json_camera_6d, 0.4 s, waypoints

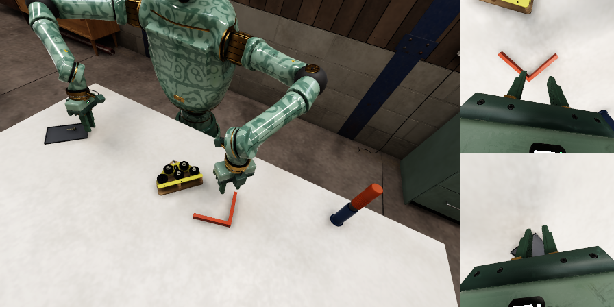R -552 -106 836, -11 79 60, -1 60 -80, 21. L -1 107 676, -14 64 75, 91 -21 35, 43. Base. Camera 711, 14 -64 -75
{"right": {"position": [-0.552, -0.106, 0.836], "rotation": [0.994, 0.091, 0.061, -0.007, 0.604, -0.797], "gripper": 0.021}, "left": {"position": [-0.001, 0.107, 0.676], "rotation": [-0.385, -0.736, 0.556, 0.912, -0.211, 0.352], "gripper": 0.043}, "base": [0.000, 0.000, 0.000]}

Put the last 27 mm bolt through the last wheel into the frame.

{"right": {"position": [-0.644, -0.134, 0.866], "rotation": [0.903, 0.171, 0.394, 0.128, 0.768, -0.627], "gripper": 0.021}, "left": {"position": [-0.001, 0.108, 0.676], "rotation": [-0.385, -0.737, 0.556, 0.912, -0.209, 0.353], "gripper": 0.043}, "base": [0.000, 0.000, 0.000]}
